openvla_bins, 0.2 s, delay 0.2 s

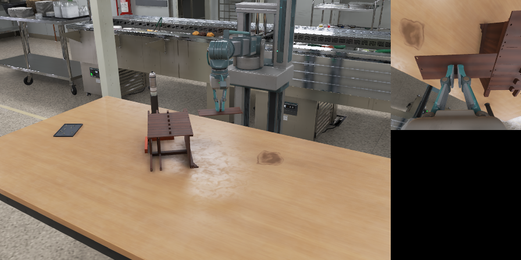R 98 -92 1557, 3 91 42, -99 8 -9, 7. Base. Camera 763, -3 -92 -40

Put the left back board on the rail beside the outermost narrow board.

128 128 128 128 128 128 0 127 80 128
